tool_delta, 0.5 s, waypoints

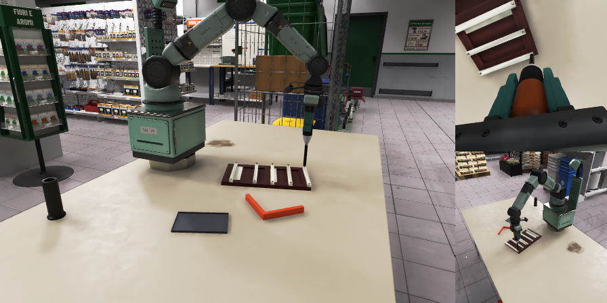R 299 266 1085, -5 100 2, 30 -1 95, 36. Camera 450, 0 32 95, 100 0 0

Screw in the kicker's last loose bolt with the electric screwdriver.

R500500504501500500465
